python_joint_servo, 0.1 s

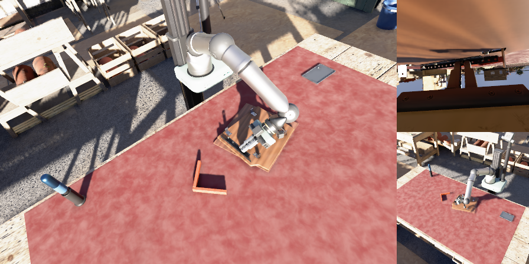R joints 17 61 28 74 -77 92 -42, 628 -198 37, -22 -82 -53, 96 -27 1, 6. Torso joints 404. Base. Camera 1002 -557 808, -58 27 -77, 57 81 -15
arm.servo_j([0.299, 1.066, 0.482, 1.286, -1.339, 1.601, -0.725])
arm.gripper.move(0.006)
torso.move(0.404)
base.move(0.000, 0.000, 0.000)

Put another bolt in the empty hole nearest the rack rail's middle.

arm.gripper.move(0.004)
